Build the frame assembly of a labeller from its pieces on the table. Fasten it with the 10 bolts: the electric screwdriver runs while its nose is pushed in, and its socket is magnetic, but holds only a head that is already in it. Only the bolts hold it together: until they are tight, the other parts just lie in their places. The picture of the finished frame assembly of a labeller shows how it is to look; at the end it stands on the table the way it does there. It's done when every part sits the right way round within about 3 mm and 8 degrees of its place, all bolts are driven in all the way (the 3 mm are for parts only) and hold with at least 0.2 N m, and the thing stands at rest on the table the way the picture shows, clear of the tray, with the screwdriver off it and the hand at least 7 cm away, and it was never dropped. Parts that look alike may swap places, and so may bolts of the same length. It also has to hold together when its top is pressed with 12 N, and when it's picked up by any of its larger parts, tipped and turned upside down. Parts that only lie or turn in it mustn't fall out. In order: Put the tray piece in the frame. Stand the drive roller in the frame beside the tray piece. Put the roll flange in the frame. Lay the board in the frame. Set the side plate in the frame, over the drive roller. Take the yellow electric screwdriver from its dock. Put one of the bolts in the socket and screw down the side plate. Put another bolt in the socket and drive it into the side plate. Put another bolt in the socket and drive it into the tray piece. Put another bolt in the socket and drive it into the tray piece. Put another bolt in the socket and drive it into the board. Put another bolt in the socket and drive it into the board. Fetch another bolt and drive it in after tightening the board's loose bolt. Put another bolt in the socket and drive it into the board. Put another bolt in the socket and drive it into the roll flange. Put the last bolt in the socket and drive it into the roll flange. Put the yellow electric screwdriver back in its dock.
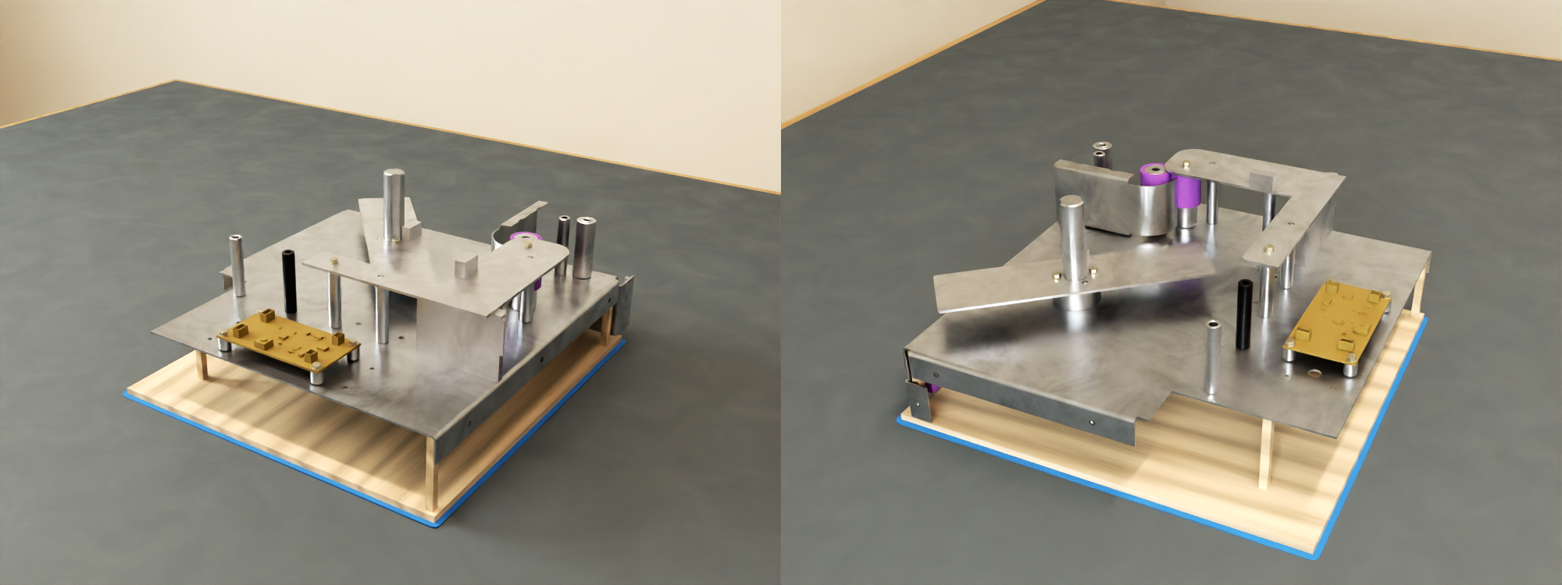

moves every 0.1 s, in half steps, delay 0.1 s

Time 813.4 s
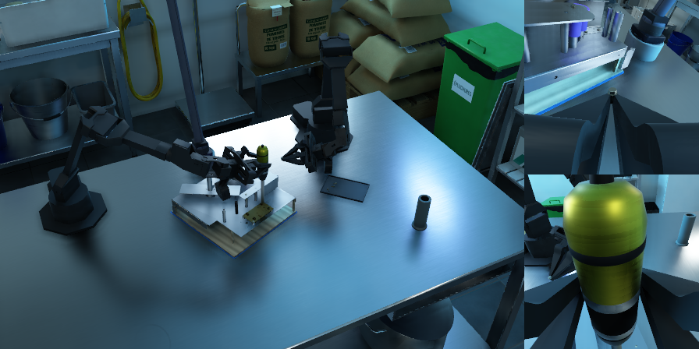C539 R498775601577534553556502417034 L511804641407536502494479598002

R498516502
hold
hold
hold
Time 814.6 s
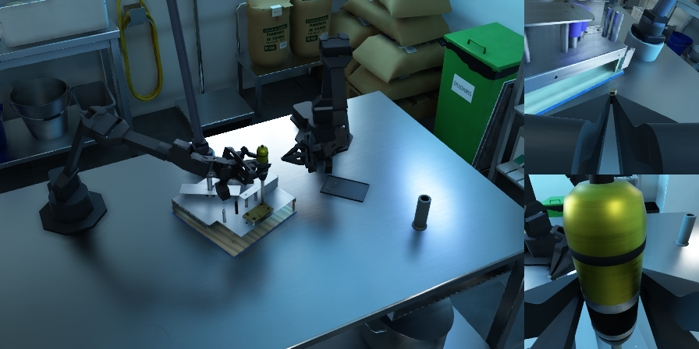C539 R498775601577535553556502417034 L511804641407536502494479598002

hold
hold
hold
hold
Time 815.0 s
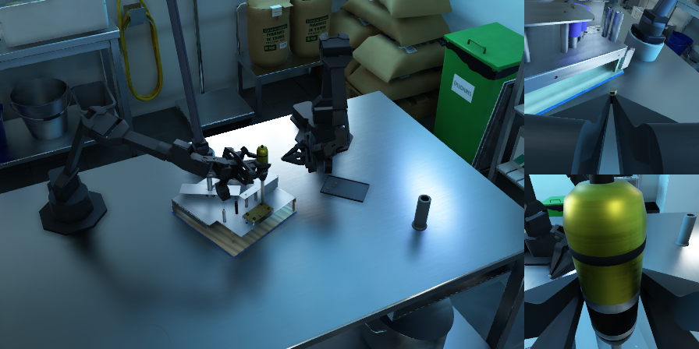C539 R498775601577534554557501418034 L511804641407536502494479598002

R500516500
hold
hold
hold
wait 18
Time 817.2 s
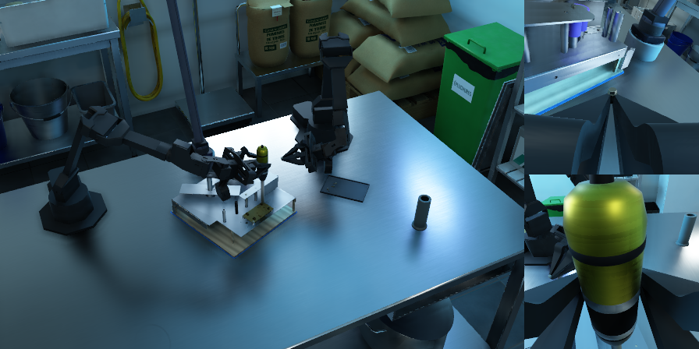C539 R498775601577534553557501418034 L511804641407536502494479598002

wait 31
R500508500 L499492496
R498466500497500494500 L493488497495500505500
R496424501496500487500 L489480496492500512500
R494410501495500485500 L481468493487498520500
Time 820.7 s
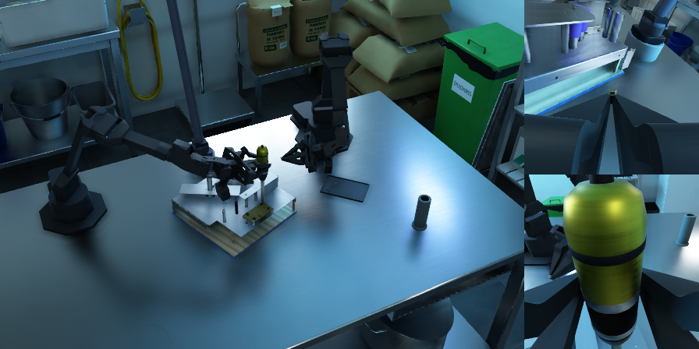C539 R498774601577534553556501417034 L511803641406535502494481598002

R494406503 L476460492484498525500
R494394501 L474454488481496530500
R492380501497500484500 L471448485477494532500
R491372506495500485500 L473450484477494532500
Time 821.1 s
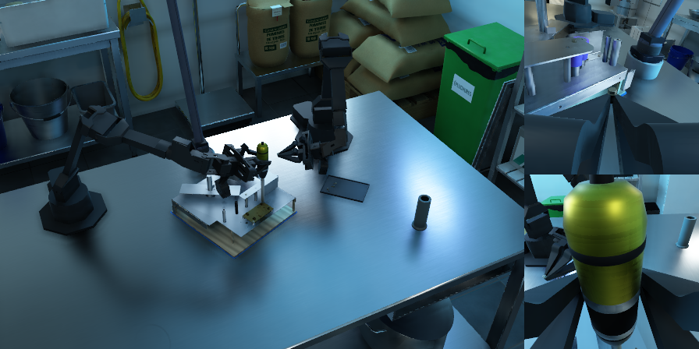C539 R498771601577535553557501418034 L507797639402522497495490599002

R490368512494500487500 L473456484480494528500
R491366528 L476466488487496520500
R492366550492498487500 L476474492492496514500
R495370578 L477480496493498507500
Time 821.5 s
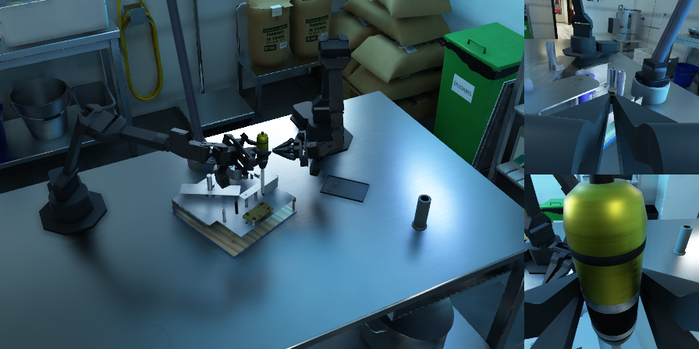C539 R498762602577536552556500417034 L503792637401509493493498600002

R495372604492498487500 L475484498494498503500
R495374625 L475486498
R491376639 L475486498
R486376644499498482500 L478486500
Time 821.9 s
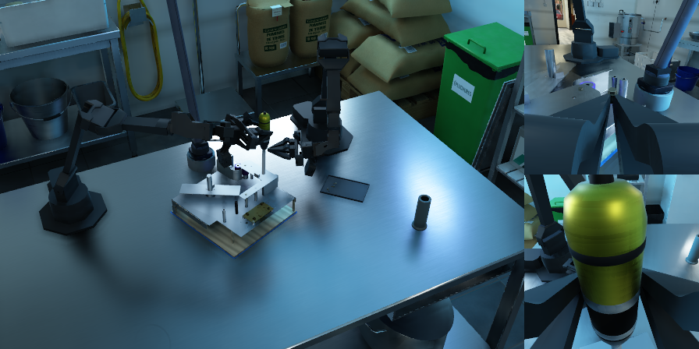C539 R500755619576539552556500417034 L499791637401508493493499600002

R479378639 L480486499
R476384622503500479500 L482486499
R474392600503500479500 L486486500
R476414571 L490486500
